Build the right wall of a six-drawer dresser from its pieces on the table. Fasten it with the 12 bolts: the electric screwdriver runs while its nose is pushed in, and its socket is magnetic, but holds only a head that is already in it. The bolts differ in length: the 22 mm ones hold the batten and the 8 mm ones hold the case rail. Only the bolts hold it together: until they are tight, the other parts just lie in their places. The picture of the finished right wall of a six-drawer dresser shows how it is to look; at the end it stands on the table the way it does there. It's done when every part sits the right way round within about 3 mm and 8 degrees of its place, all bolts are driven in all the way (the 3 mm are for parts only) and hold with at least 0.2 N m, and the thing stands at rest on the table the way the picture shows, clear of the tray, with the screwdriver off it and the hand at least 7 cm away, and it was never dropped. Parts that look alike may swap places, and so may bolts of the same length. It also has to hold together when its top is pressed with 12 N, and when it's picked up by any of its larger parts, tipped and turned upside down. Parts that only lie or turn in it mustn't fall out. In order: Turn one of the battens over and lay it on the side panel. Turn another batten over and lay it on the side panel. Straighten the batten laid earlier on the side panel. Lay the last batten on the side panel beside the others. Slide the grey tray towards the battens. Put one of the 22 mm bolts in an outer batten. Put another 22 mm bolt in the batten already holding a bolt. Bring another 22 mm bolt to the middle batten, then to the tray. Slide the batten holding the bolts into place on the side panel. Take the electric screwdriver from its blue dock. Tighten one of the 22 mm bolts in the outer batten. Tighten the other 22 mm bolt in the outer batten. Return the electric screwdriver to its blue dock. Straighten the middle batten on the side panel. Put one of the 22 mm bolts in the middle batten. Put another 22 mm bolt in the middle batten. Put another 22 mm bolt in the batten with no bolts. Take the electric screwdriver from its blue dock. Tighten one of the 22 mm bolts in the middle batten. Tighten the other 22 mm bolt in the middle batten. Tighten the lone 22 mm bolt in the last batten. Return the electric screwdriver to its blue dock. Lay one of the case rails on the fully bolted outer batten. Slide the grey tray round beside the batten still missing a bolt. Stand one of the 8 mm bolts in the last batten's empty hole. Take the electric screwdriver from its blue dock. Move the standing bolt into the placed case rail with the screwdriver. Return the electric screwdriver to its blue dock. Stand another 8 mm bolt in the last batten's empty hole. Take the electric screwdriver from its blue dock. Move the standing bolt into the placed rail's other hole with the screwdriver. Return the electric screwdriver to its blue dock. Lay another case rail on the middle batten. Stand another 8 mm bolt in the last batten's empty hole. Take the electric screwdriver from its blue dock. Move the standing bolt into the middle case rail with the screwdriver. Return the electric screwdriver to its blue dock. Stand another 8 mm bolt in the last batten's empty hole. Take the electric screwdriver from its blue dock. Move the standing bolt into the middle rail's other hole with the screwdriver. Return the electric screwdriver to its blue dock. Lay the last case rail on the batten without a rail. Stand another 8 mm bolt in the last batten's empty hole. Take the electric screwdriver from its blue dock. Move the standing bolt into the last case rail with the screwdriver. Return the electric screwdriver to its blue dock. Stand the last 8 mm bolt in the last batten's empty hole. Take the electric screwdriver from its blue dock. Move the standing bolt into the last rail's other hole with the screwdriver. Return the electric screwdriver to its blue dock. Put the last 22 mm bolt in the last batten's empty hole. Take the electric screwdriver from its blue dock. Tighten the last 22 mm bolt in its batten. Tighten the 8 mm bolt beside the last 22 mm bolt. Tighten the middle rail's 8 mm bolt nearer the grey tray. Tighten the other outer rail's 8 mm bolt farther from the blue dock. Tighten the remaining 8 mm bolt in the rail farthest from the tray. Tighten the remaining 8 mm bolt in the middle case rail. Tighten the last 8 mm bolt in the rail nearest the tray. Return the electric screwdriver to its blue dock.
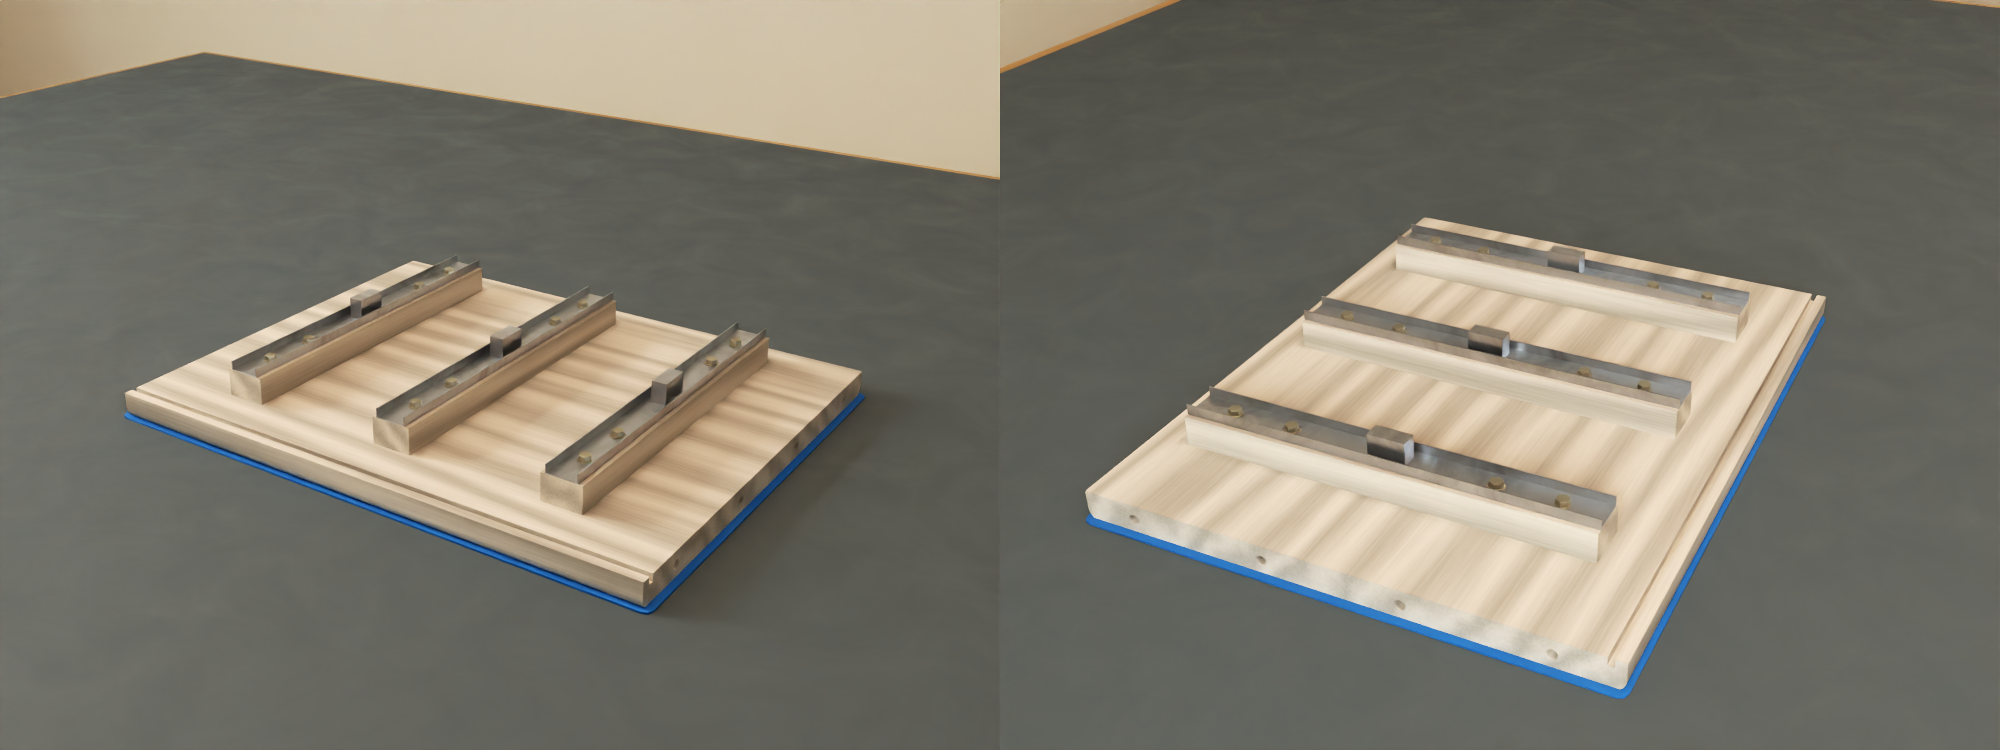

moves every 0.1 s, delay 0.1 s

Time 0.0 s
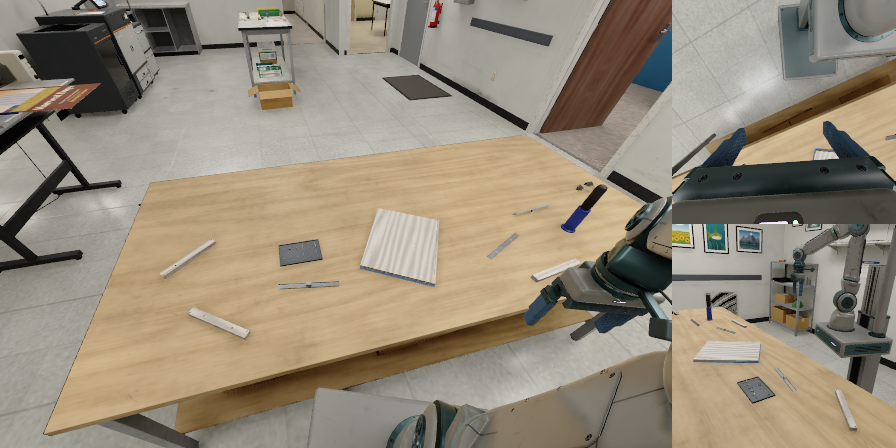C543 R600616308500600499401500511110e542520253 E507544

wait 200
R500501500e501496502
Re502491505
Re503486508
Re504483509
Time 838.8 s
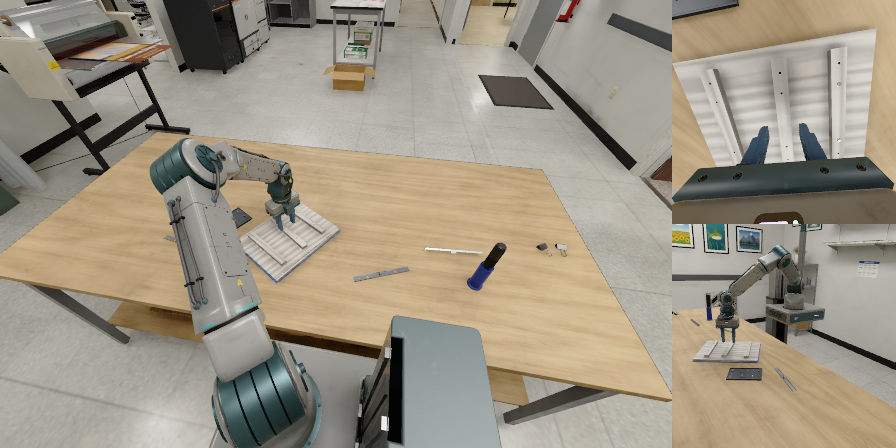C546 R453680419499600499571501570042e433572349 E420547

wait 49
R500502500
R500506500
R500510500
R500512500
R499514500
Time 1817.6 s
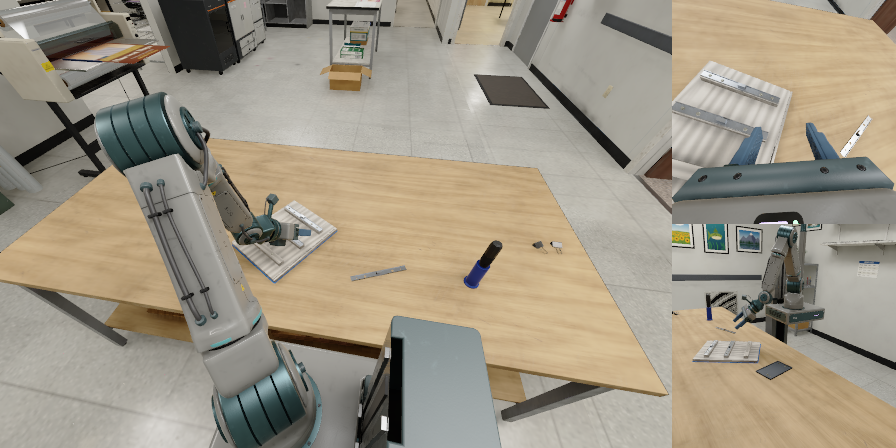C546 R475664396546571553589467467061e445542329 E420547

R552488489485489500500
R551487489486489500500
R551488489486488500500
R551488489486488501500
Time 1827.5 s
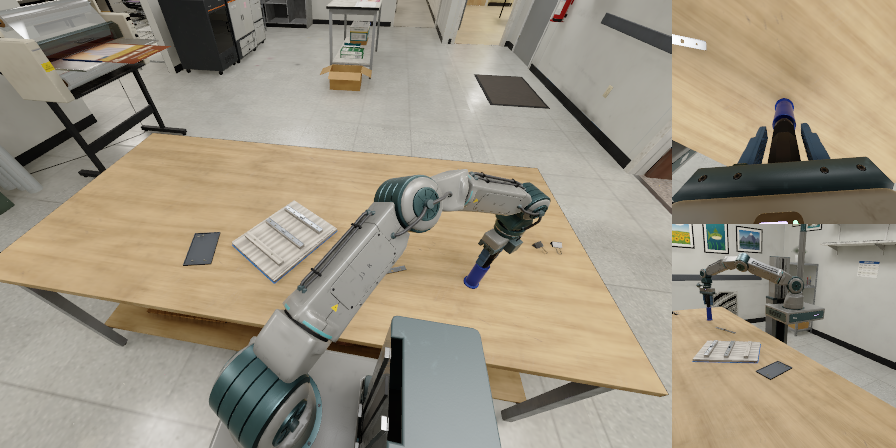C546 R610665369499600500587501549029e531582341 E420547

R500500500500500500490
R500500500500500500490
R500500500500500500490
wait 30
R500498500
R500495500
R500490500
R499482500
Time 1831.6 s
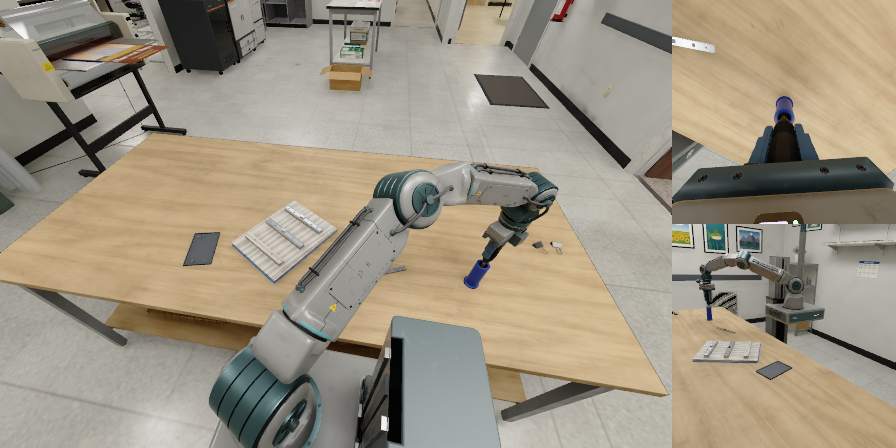C546 R610654370499600500587501549029e530577339 E420547

R500460500
R500456499
R498456500
R494460501
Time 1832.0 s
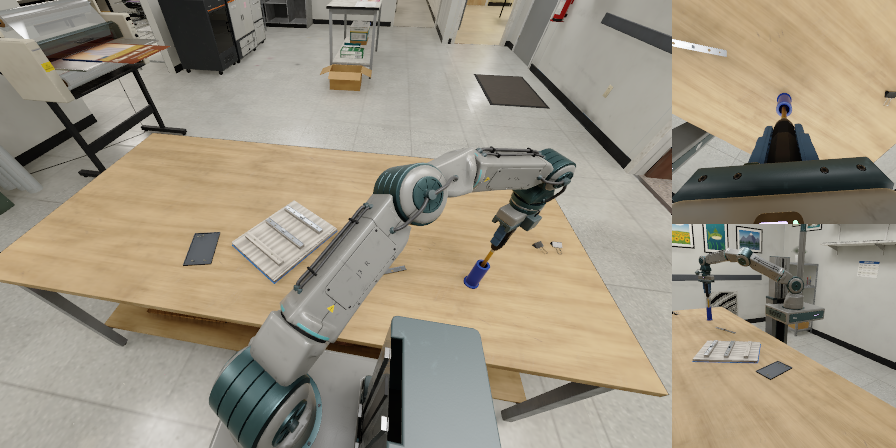C546 R610638369499600500587501549029e529571336 E420547

R486468503
R476478506500499500500
R466488508500498500500
R457497510500497500500
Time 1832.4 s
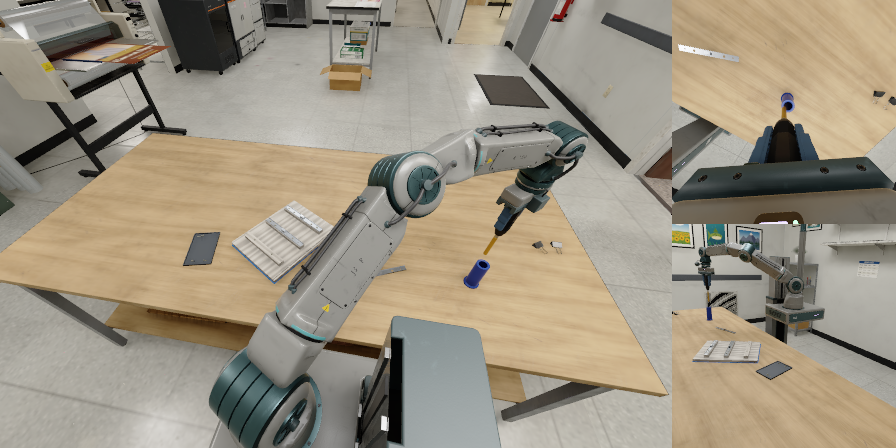C546 R605627371499600500587501549029e524566336 E420547

R451503510500496500500
R447506511500494500500e454477507
R445507511499493500500
R443507511499493500500
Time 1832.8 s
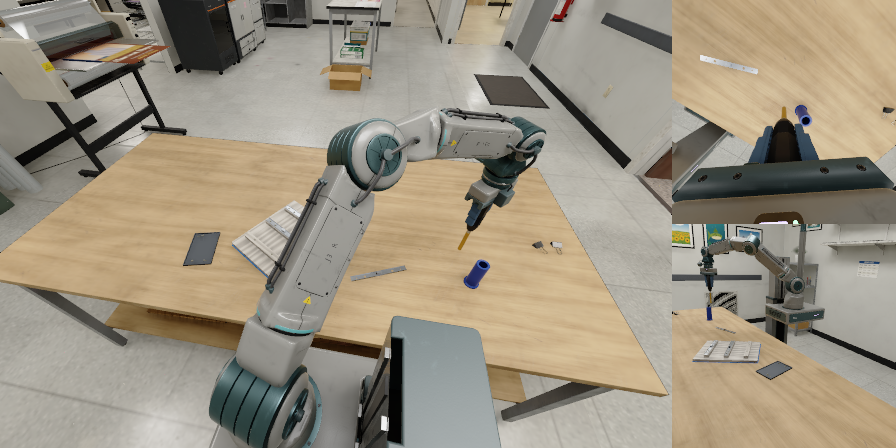C546 R583628375499600501584500555029e502553339 E420547

R443507511500493500500
R443507510500493501500
R444507511500493501500
R445507511500493500500
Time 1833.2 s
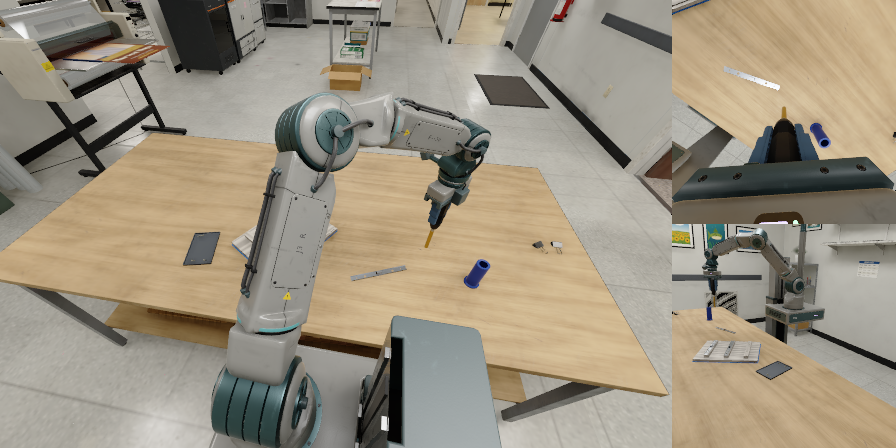C546 R563631379499600500578500562029e490546338 E420547

R445506511500493500500
R445506511500493500500
R446507512499493501500
R446507512499492501500
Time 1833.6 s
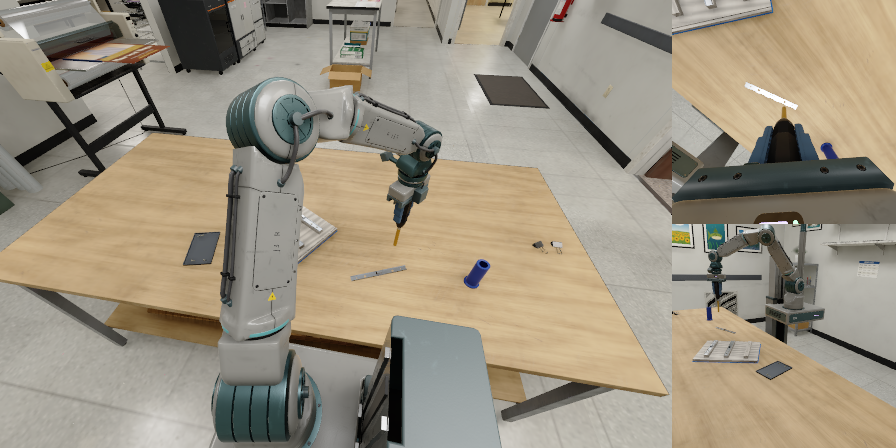C546 R538634384500600500571500570029e474540333 E420547

R445507512500492500500
R444506512501493500500
R444506512500493500500
R445507512500493500500
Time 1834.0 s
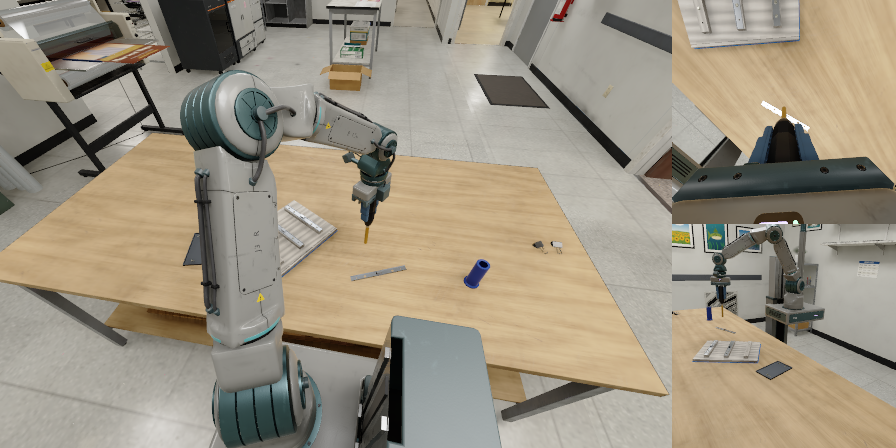C546 R519637388500600500564500577029e466538330 E420547

R445508511500493500500
R445507510500493501500
R446506510500493501500
R446506511500493500500
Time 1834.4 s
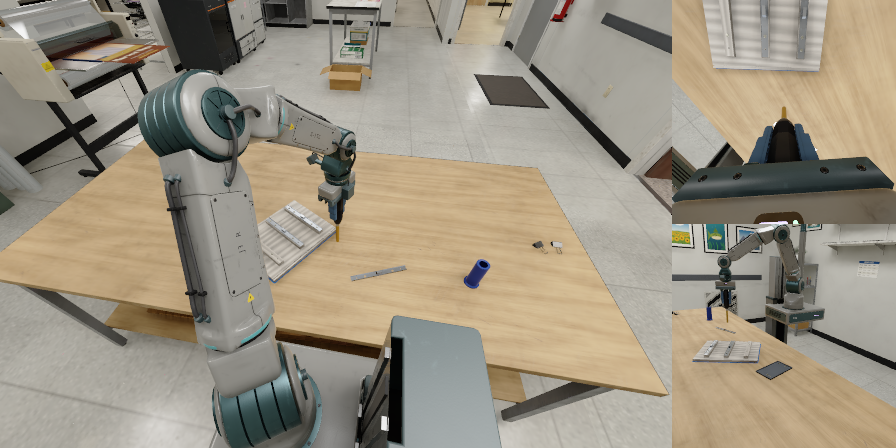C546 R496640393499600500556501583029e456538328 E420547

R446507511500493500500
R447507512500492500500
R447507512500492500500
R445507512500493500500
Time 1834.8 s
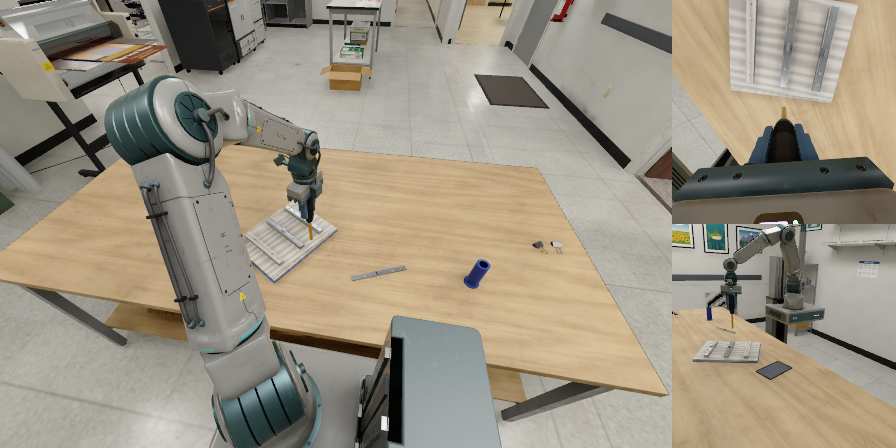C546 R472644398500600499546501589029e445540327 E420547

R443508511500493501500
R444508510500493501500
R446507510500493500500
R447508510500493500500
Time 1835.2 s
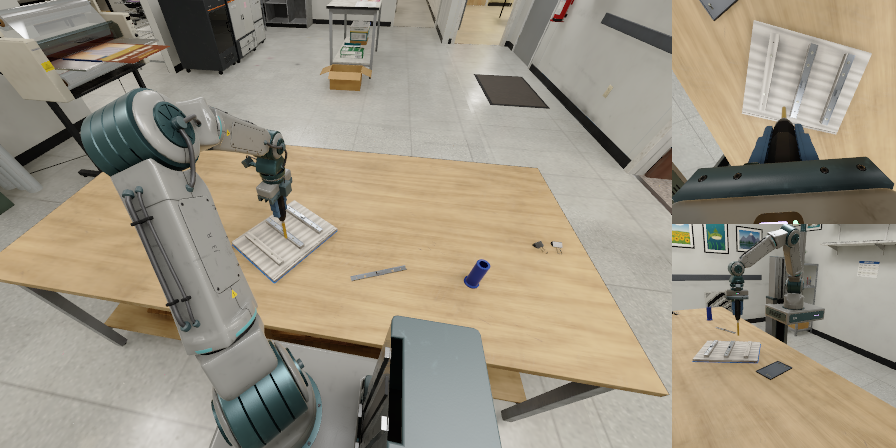C546 R452647402499600499538501592029e438543327 E420547

R451509511500493500500
R459510510500495500500
R469509507501496500500
R481507504
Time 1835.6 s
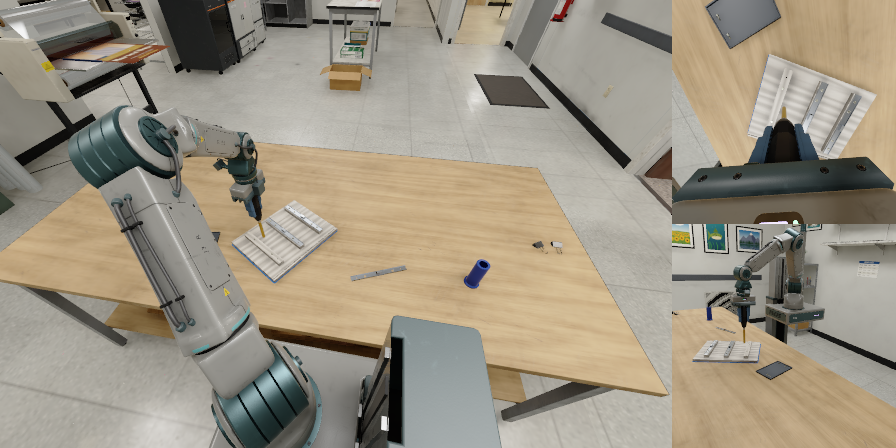C546 R432651406500600499530501596029e429550329 E420547

R490504502
hold
R500501500
hold
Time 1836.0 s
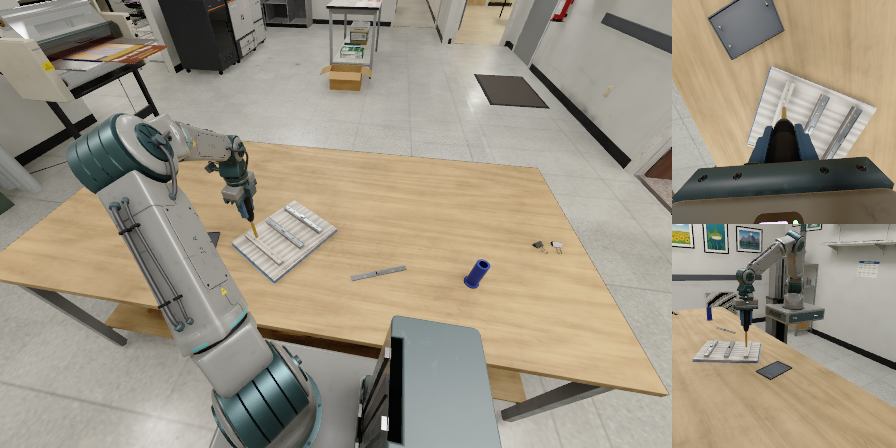C546 R427653407500600500528500596029e427552330 E420547

hold
hold
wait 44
R499499500
R498500500
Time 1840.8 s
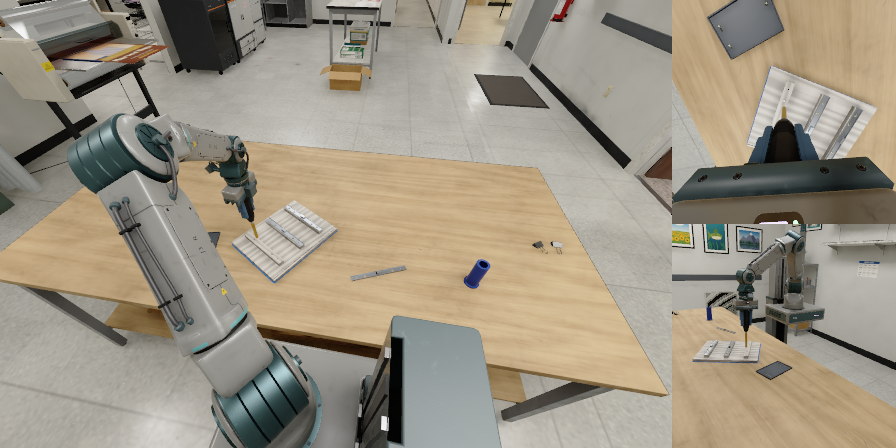C546 R427653407500600500528500596029e427552330 E420547

R497501501
R497503501
R497503501
R497503501
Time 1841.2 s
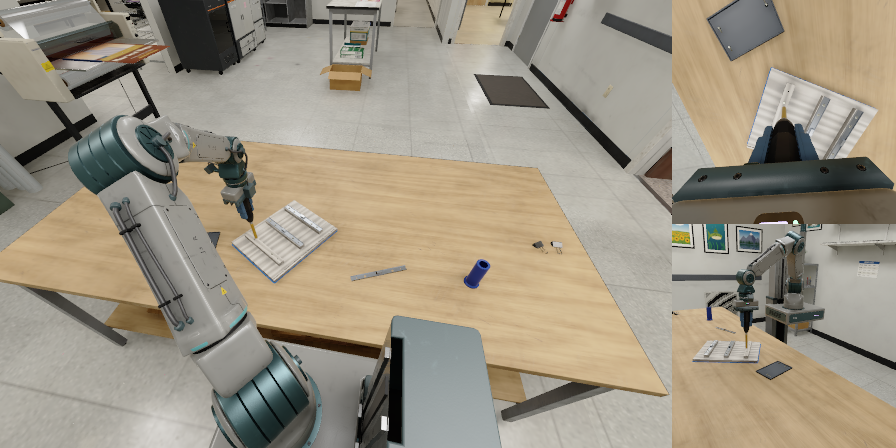C546 R426655407500600499528501596029e426553330 E420547

R497502502
R497502502
R497502502
R497502501
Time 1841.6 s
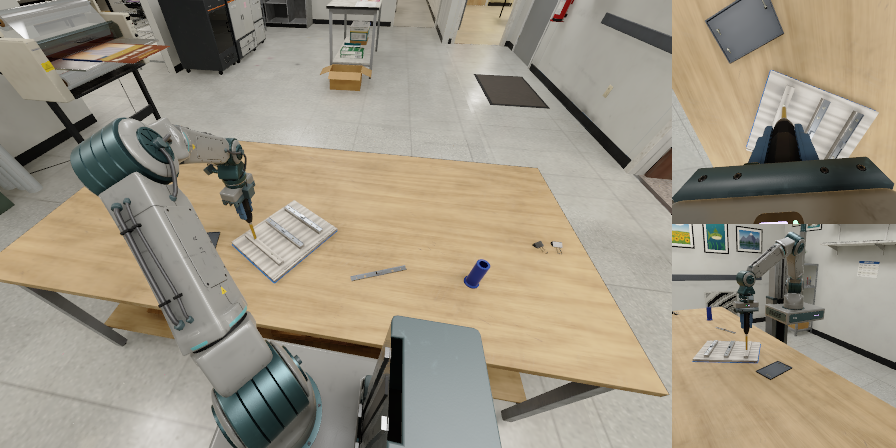C546 R425656408500600500528500596029e426554331 E420547

R497502501
hold
R500500500
R500500500
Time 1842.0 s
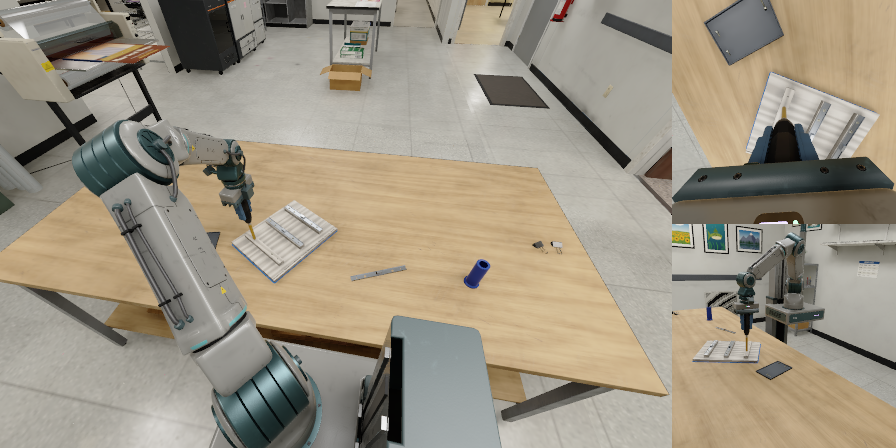C546 R424657408500600500528500596029e425555331 E420547

hold
R500500499
R500500499
R500500499
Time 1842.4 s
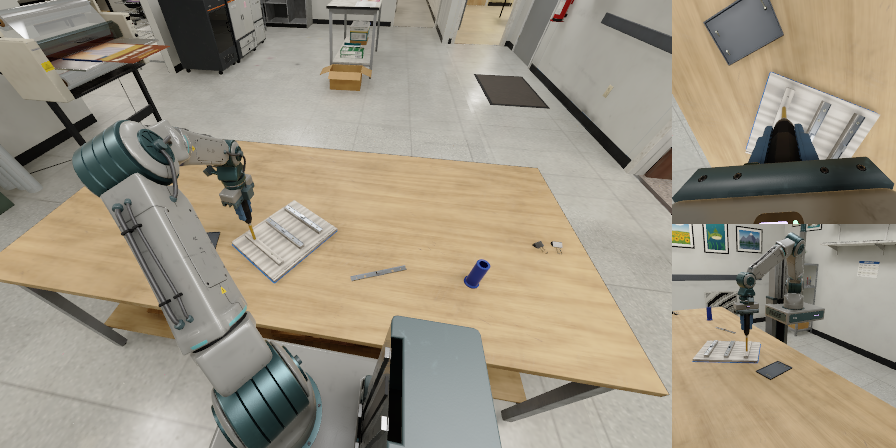C546 R424657408500600500528500596029e425555332 E420547

R500501500
hold
hold
R500499500
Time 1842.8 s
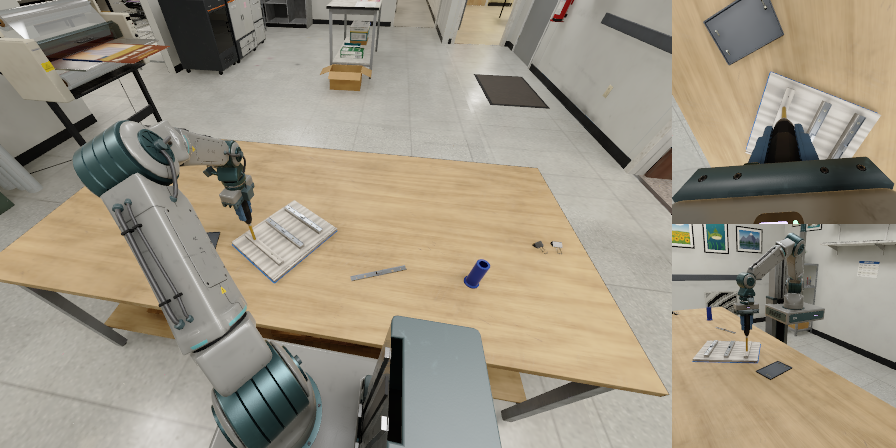C546 R424658408500600500528500596029e425555332 E420547

hold
hold
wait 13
R500499500500497500500
R500499500500491500500
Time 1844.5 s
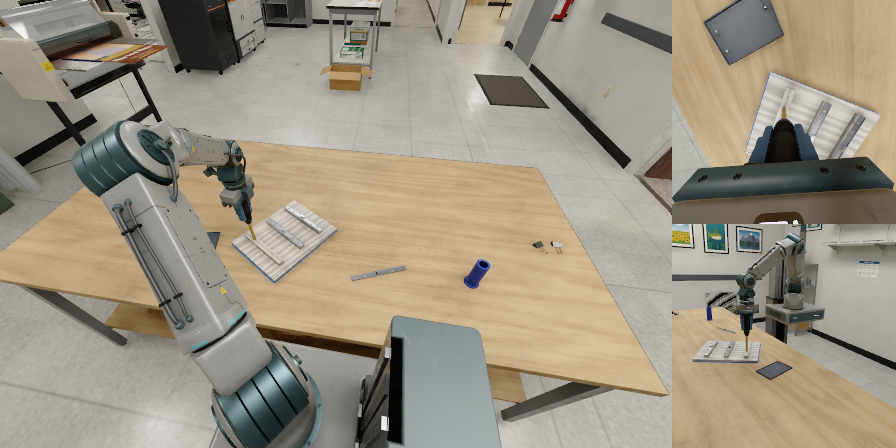C546 R424658408500600500528500596029e425555332 E420547

R500500500500485500500
R500500499500482500500
R501500498500481500500
R500499499500481500500
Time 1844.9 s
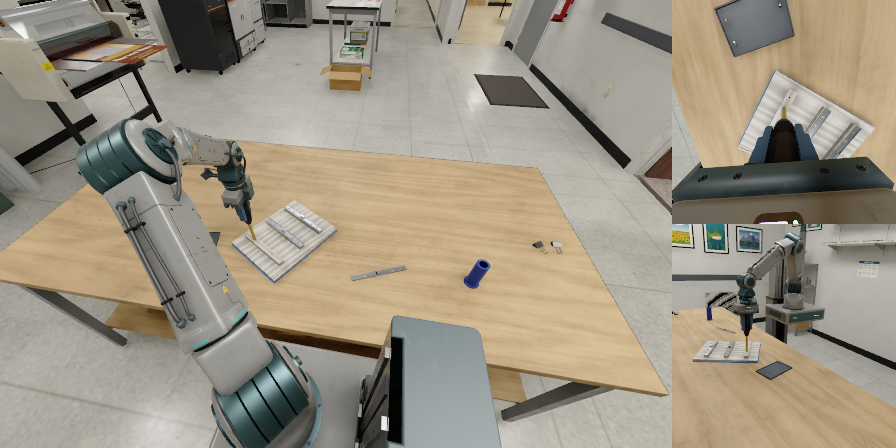C546 R424658408500600500507500600029e427554332 E420547

R500500500500482500500
R500500500499482500500
R501500499500482500500
R501500500500482500500
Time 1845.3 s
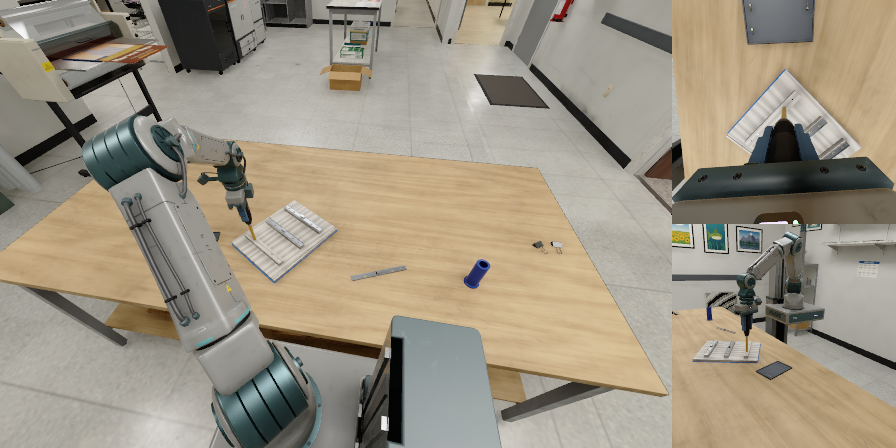C546 R424658408500600499481501598029e429553333 E420547

R500500500500482500500
R501500500500481500500
R501500499500481500500
R501500500500482500500
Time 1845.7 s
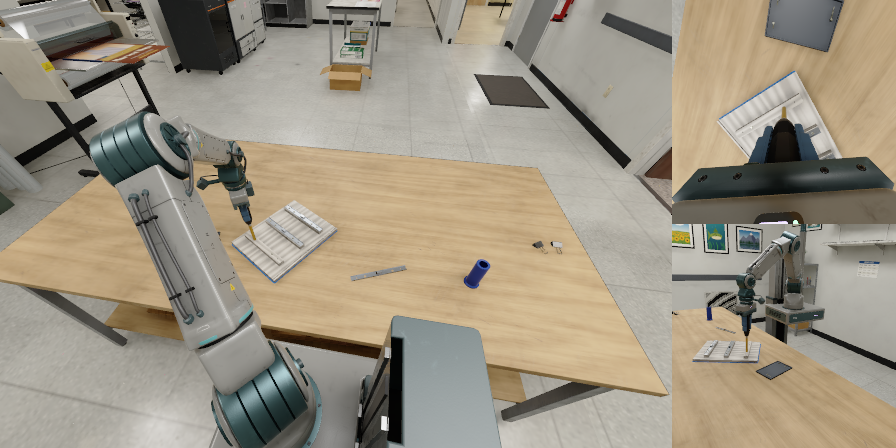C546 R424658408499600499456500590029e432552334 E420547

R500499500500482499500
R500500500500482500500
R500500499500484500500
R500500499500490500500
